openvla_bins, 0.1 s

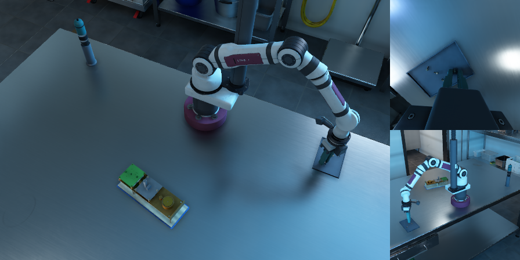R 465 110 1284, 0 58 82, -89 38 -26, 11. Camera 1128, 0 -58 -82

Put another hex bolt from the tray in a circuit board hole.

128 128 128 128 128 128 1
